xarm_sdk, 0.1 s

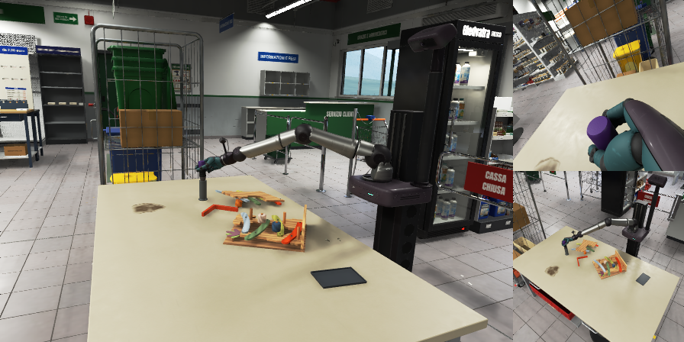R 771 -524 168, 88 2 -48, -1 -100 -4, 5, tips 16 38 122, 23 58 123, 6 58 123, -10 43 57, -22 41 51. Base. Camera 1198 1263 573, -38 -90 -22, -92 38 3
arm.set_servo_cartesian([770.9, -524.1, 167.7, -174.8, -61.3, -5.0])
arm.set_gripper_position(42)
arm.move_thumb(15.7, 38.3, 122.3)
arm.move_index(22.6, 58.1, 123.5)
arm.move_middle(6.2, 57.9, 123.4)
arm.move_ring(-9.7, 42.8, 56.7)
arm.move_little(-21.6, 41.3, 51.2)
base.move(0.0, 0.0, 0.0)

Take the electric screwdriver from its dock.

arm.set_servo_cartesian([771.5, -525.2, 180.2, -174.5, -61.3, -5.1])
arm.set_gripper_position(0)
arm.move_thumb(15.8, 45.0, 120.2)
arm.move_index(22.3, 58.4, 123.2)
arm.move_middle(6.1, 56.7, 122.6)
arm.move_ring(-9.8, 42.6, 56.2)
arm.move_little(-21.1, 40.7, 51.3)
